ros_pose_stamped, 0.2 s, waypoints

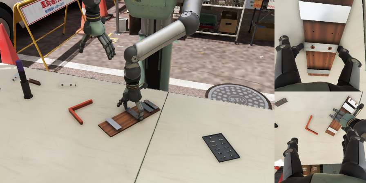R 576 -117 319, 0 0 -100, 0 100 0, 126, tips 0 -75 145, 23 74 147, 0 74 147, -23 74 147. L 579 55 24, -2 0 -100, 54 84 -1, 95, tips 0 58 145, 23 -89 140, 0 -54 147, -23 -89 140. Base. Camera 1525 361 808, -80 -24 -56, -29 96 1
right_pose: {position: {x: 0.5761, y: -0.1167, z: 0.3192}, orientation: {x: -0.001, y: -1.000, z: 0.000, w: 0.002}}
right_gripper: {position: 0.1261}
right_thumb: {thumb_x: 0.0000, thumb_y: -0.0753, thumb_z: 0.1451}
right_index: {index_x: 0.0230, index_y: 0.0736, index_z: 0.1467}
right_middle: {middle_x: 0.0000, middle_y: 0.0736, middle_z: 0.1467}
right_ring: {ring_x: -0.0230, ring_y: 0.0736, ring_z: 0.1467}
left_pose: {position: {x: 0.5794, y: 0.0550, z: 0.0241}, orientation: {x: -0.280, y: -0.960, z: 0.002, w: 0.010}}
left_gripper: {position: 0.0949}
left_thumb: {thumb_x: 0.0000, thumb_y: 0.0582, thumb_z: 0.1450}
left_index: {index_x: 0.0230, index_y: -0.0886, index_z: 0.1403}
left_middle: {middle_x: 0.0000, middle_y: -0.0544, middle_z: 0.1468}
left_ring: {ring_x: -0.0230, ring_y: -0.0886, ring_z: 0.1403}
base: {forward: 0.0000, left: 0.0000, turn_left: 0.000}

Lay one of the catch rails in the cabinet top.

right_pose: {position: {x: 0.5760, y: -0.1167, z: 0.3193}, orientation: {x: -0.001, y: -1.000, z: 0.000, w: 0.001}}
left_pose: {position: {x: 0.5792, y: 0.0559, z: 0.0247}, orientation: {x: -0.280, y: -0.960, z: 0.001, w: 0.009}}
left_gripper: {position: 0.1007}
left_thumb: {thumb_x: 0.0000, thumb_y: 0.0622, thumb_z: 0.1450}
left_index: {index_x: 0.0230, index_y: -0.0892, index_z: 0.1402}
left_middle: {middle_x: 0.0000, middle_y: -0.0584, middle_z: 0.1468}
left_ring: {ring_x: -0.0230, ring_y: -0.0892, ring_z: 0.1402}
base: {forward: 0.0000, left: 0.0004, turn_left: 0.000}
